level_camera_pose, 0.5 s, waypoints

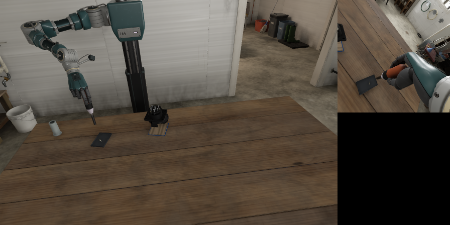R -428 486 866, 0 100 -1, 49 -1 -87, 26, tips 14 24 124, 23 65 125, 6 65 126, -10 43 56, -22 42 51. Base. Camera 761, -3 56 83, 100 6 0
R393621467500600499549499413026t500500500i500500500m500500500r500500500l500500500 B500500500

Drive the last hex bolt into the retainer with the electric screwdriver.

R393627467500600499549499413011t502532489i498484494m500485494l501499501
